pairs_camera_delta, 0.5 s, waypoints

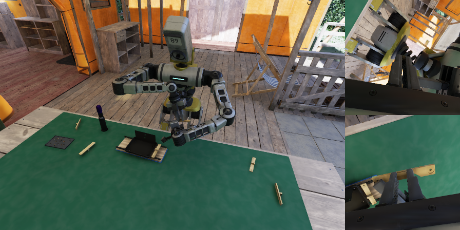R 51 24 1090, 28 89 36, 91 -12 -40, 17. L 11 51 1102, -10 -35 93, -28 -89 -36, 5. Base. Camera 852, 2 -81 -59

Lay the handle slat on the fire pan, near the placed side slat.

R: position x=-2 y=-6 z=-3 rotation rx=+0.0 ry=+0.4 rz=+0.5 grip=-17 | L: position x=+1 y=+2 z=-7 rotation rx=+0.0 ry=+0.0 rz=+0.1 grip=+14 | base forward=+0 left=+0 turn_left=+0.0
